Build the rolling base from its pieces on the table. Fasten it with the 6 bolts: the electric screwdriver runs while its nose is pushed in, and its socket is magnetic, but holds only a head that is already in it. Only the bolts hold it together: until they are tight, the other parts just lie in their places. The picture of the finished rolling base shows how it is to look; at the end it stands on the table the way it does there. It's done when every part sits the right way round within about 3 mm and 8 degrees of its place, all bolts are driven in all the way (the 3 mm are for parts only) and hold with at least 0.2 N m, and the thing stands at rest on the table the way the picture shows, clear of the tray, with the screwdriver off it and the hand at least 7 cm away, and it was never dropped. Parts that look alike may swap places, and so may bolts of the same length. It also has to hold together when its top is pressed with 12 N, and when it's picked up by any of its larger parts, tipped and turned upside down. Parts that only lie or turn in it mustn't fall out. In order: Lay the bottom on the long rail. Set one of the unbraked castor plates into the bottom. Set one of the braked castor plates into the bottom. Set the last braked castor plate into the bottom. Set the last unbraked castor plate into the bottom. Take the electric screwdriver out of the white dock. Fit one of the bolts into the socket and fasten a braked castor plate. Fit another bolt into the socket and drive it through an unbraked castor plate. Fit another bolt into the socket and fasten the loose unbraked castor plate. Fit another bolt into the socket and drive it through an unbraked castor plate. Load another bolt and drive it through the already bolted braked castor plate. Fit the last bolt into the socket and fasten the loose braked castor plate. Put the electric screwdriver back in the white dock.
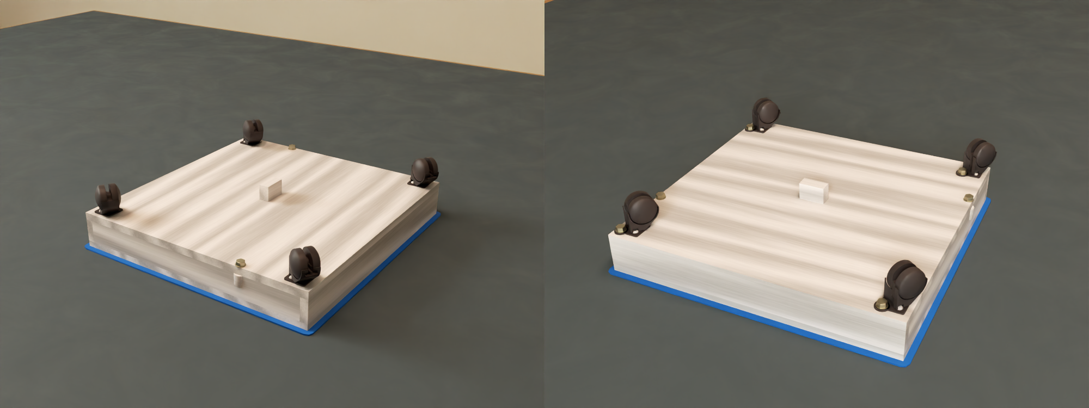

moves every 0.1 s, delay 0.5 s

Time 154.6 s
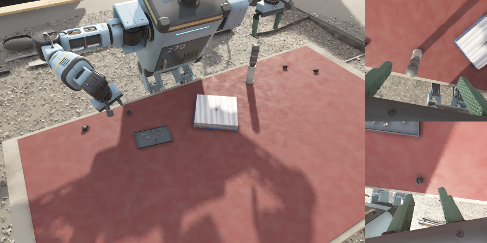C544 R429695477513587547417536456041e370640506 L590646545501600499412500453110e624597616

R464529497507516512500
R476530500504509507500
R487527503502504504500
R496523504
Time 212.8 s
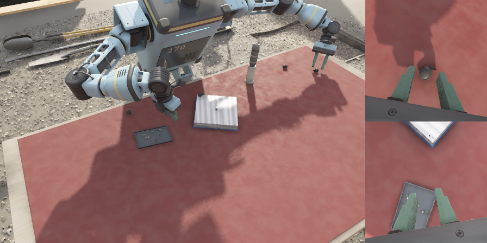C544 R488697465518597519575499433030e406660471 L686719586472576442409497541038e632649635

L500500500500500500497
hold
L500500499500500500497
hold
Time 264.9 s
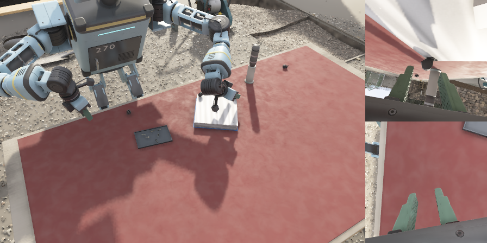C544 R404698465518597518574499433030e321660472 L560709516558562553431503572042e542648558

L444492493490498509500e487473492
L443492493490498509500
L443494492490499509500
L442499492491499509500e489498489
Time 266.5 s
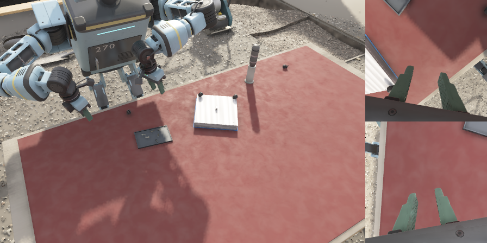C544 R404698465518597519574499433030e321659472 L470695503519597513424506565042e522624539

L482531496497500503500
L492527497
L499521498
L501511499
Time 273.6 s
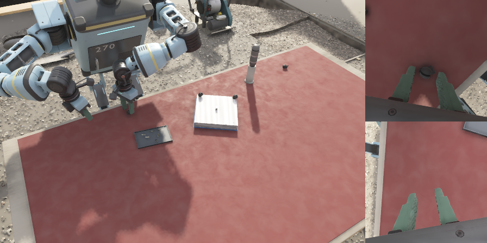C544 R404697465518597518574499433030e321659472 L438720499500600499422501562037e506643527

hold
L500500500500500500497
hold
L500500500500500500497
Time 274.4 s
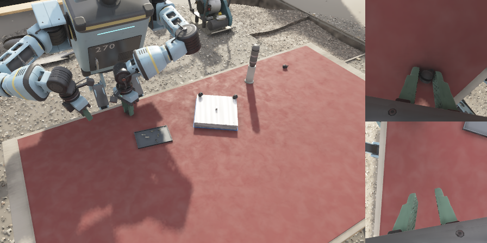C544 R404697465518597518574499433030e321659472 L438723499500600499422501562025e506645527

hold
hold
hold
hold
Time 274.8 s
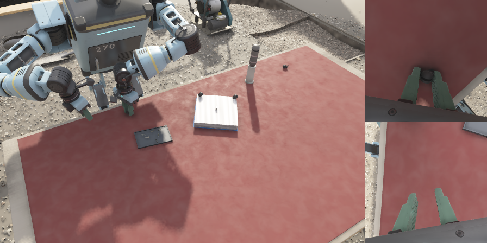C544 R404697465518597519574499433030e321659472 L438723499500600499422501562021e506645527

Le509553509
hold
hold
hold
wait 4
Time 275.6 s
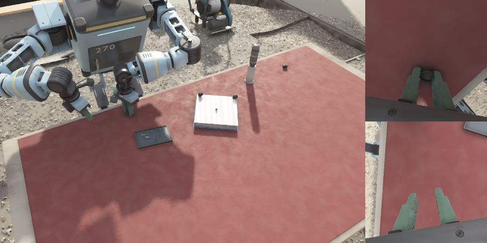C544 R404698465518597519574499433030e321660472 L438723498500600499422500562021e508658529

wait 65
L500499500
L500492500
L500483500
L505475499
L511470499
L523467497500501500500
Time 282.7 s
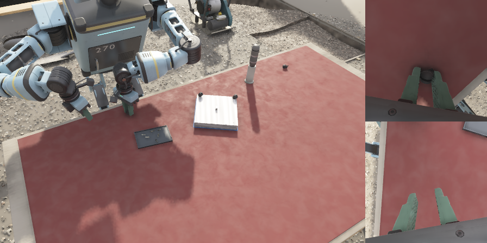C544 R404697465518597519574499433030e321660472 L438723499500600499422501562021e508658529

L534467494
L544471491
L550476490501501500500
L552481490e529486523
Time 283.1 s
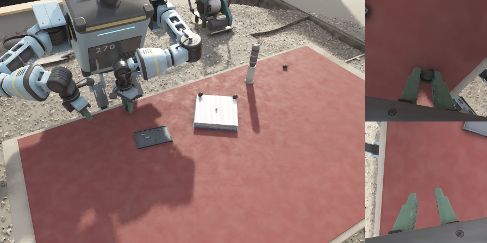C544 R404698465518597519574499433030e321660472 L439717498500600499422501562021e509655529

L552486490500501500500
L553489489500501500500
L554491489500501500500
L556494489500501500500
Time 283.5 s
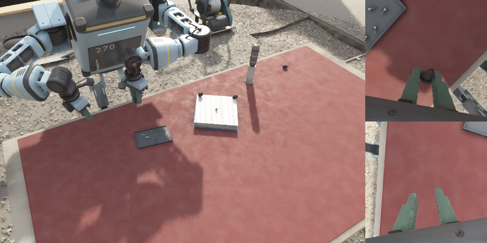C544 R404697465518597519574499433030e321660472 L452703496500600499422501563021e520647535

L556497489
L555499490500501499500e513497517
L554499491
L554499490500501500500
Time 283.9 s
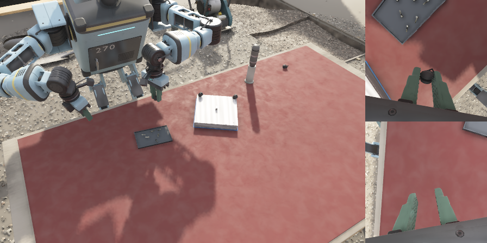C544 R404697465518597519574499433030e321660472 L475696491500600499423500564021e531643545

L555501489500501500500
L555505488
L554507489500501499500e500501501
L553509490
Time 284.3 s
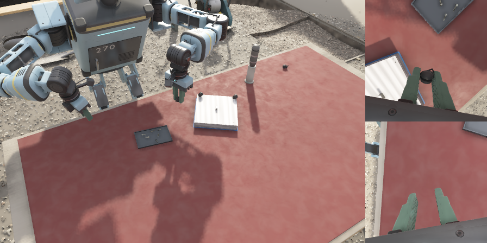C544 R404698465518597519574499433030e321660472 L498695487499600500424500565021e538643553

L552512491500501500500
L551518491500501500500
L549521490
L541526491499501499500
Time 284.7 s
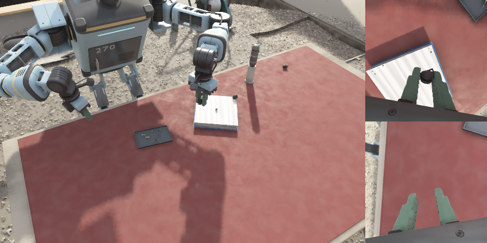C544 R404697465518597518574499433030e321660472 L522695482499600500425500566021e541644557

L532528492
L519525494
L507521497
L500513499
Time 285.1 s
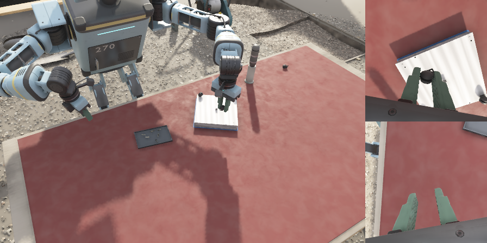C544 R404698465518597518574499433030e321660472 L545700478499600501426499568021e539646555

hold
hold
L500501500
hold
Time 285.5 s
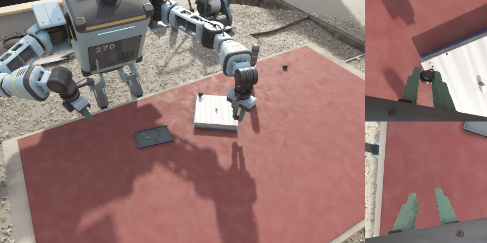C544 R404698465518597518574499433030e321660472 L559711475499600500427499568021e533651547

hold
hold
hold
hold
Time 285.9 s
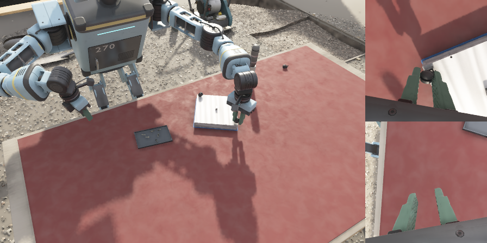C544 R404697465518597518574499433030e321659472 L559714475500600500427500568021e532652547

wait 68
L499500499
L498502499
L497504499
L498504499
L499502499500501500500
L500502500
hold
hold
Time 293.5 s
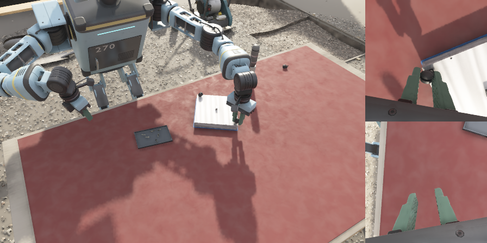C544 R404697465518597518574499433030e321659472 L559715475500600500427500568021e532653547

hold
hold
hold
Le499508499
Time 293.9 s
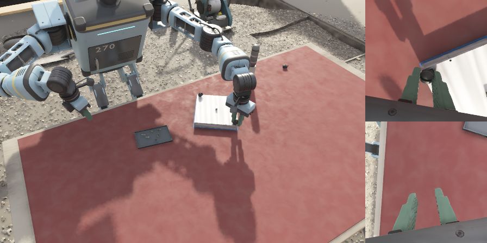C544 R404697465518597519574499433030e321659472 L558716474500600500427500569021e532653547

hold
hold
hold
hold
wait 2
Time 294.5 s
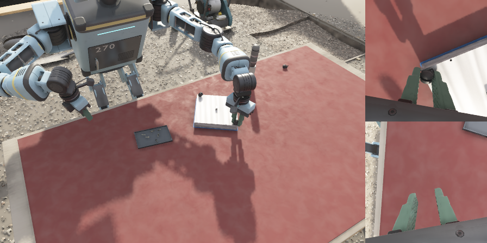C544 R404698465518597519574499433030e321660472 L558716474500600500427500569021e532655547

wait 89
L500500500500500500511
hold
hold
hold
L500499500500500500507
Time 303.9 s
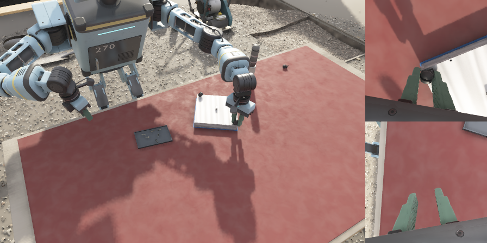C544 R404697465518597519574499433030e321660472 L558716474500600500427500569021e532655547

L500491500
L502482500
L508477500
L516476501500501500500
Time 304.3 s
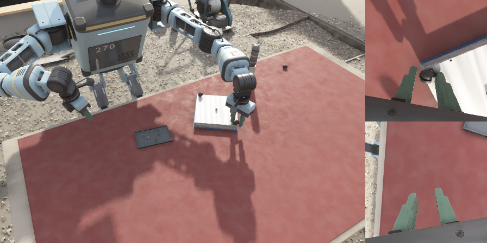C544 R404697465518597518574499433030e321660472 L558716474500600500427500569032e532655547

L526475508500503498500
L535474516500506497500
L540477525500508495500
L540481530500509494500
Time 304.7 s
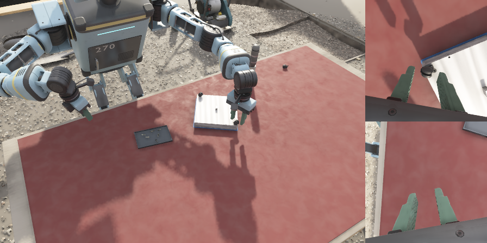C544 R404697465518597519574499433030e321660472 L559711474500600500427500569039e532654547

L539485536500510494500
L537487539500510494500e527494541
L537490541500510494500
L536492542501510494500
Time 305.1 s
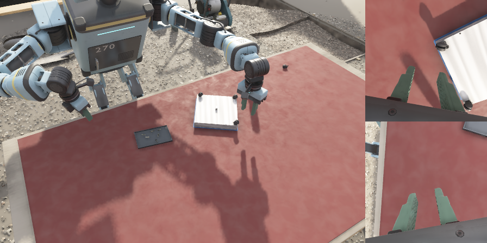C544 R404698465518597519574499433030e321660472 L571700479503600500432502573039e532648546

L535494542501510494500
L534496542501510494500
L533497544501510494500
L531497545502510494500e510497540
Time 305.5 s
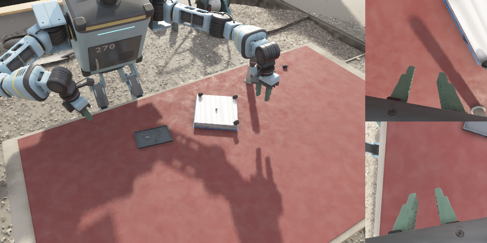C544 R404698465518597519574499433030e321660472 L588694494512599498444508582039e543645561

L531497546502509494500
L529499545502509494500
L528500545502510494500
L527504546502510494500
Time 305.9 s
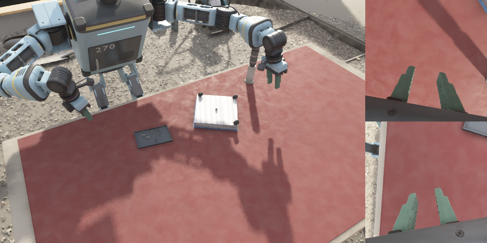C544 R404697465518597519574499433030e321660472 L603692513520598497458511590039e551644577

L527505547502509493500
L526506547503509493500
L525507547503509494500e497499532
L525508547503509494500
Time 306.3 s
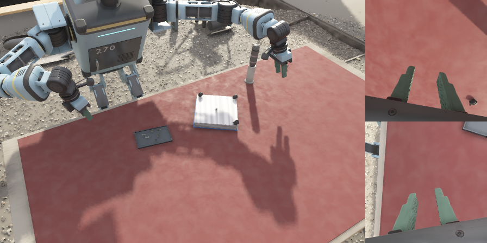C544 R404697465518597518574499433030e321661472 L616691532529596496472512595039e554644594

L524510547503509493500
L522513548504509493500
L519516548504509494500
L516519547504509494500
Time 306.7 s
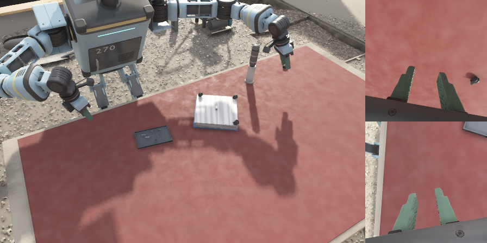C544 R404697465518597519574499433030e321661472 L627693552537593495487510599039e555646609

L513524546503508494500
L509528542503506495500
L504528532502504497500
L500526519
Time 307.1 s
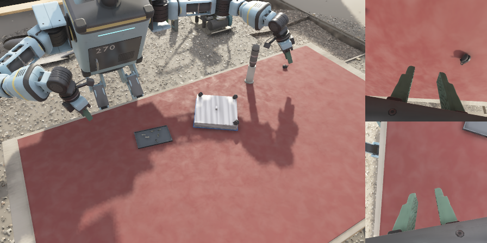C544 R404698465518597519574499433030e321660472 L638698573546589494502505600039e553646622

L500523509500500499500
L502519503
L502512500
hold
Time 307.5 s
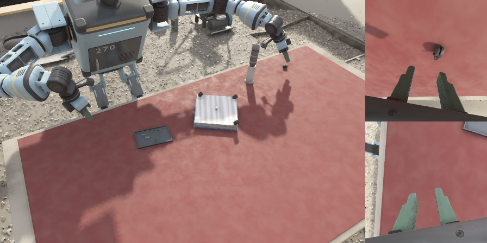C544 R404697465518597518574499433030e321660472 L643709592551585493513500599039e550647632

hold
hold
hold
hold
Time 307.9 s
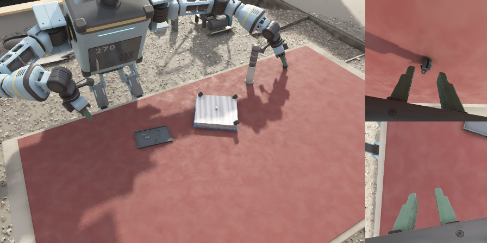C544 R404697465518597519574499433030e321660472 L643718595552585493513500599039e549648633

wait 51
L500501500500500500497
L500505499
L501509499500500501497
L502511499
L502510499500500500497
L501507500
